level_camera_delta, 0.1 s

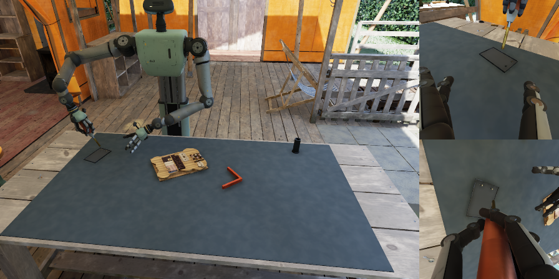R -761 819 1451, 33 94 -4, 94 -33 1, 25, tips 0 -14 143, 23 -8 143, 0 29 148, -23 -2 145. L -539 904 1468, -85 42 -31, -34 0 94, 126, tips 0 76 145, 23 -102 130, 0 -74 147, -23 -102 129. Base. Camera 987, 0 52 86, 100 0 0

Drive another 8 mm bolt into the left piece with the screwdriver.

R528498508498499517485t500528482i500497498m500472490r500498499 L501500500t500500500i500499498 B500500500
